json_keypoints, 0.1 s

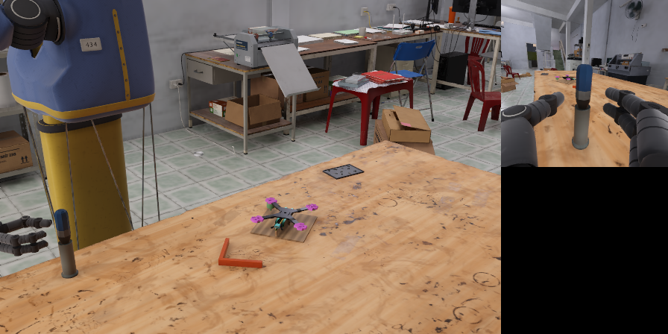R 480 -412 149, 49 87 0, 87 -49 0, 70, tips 0 -47 177, 15 46 178, -15 45 178. Base. Camera 1878 -831 893, -71 60 -38, 65 76 0
{"arm": {"points": [421.4, -516.5, 148.2, 441.0, -389.9, 148.7, 519.4, -434.0, 148.5], "thumb": [0.0, -47.1, 176.8], "index": [15.2, 45.5, 178.1], "middle": [-15.2, 45.1, 178.2]}, "base": [0.0, 0.0, 0.000]}

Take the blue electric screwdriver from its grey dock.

{"arm": {"points": [412.5, -491.2, 148.3, 447.8, -368.1, 148.9, 519.8, -421.3, 148.6], "thumb": [0.0, -46.9, 176.8], "index": [15.2, 45.9, 178.1], "middle": [-15.2, 45.4, 178.3]}}
